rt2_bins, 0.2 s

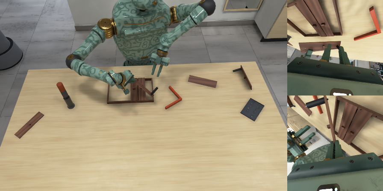R 464 -162 160, -32 63 -71, 15 -70 -70, 3. L 456 -16 164, 43 -43 -79, 66 75 -5, 26. Base. Camera 1290 -331 1190, -55 16 -82, 29 96 -1

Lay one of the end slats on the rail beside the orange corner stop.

0 120 153 116 158 100 144 255 128 128 128 128 128 128 196 128 128 128
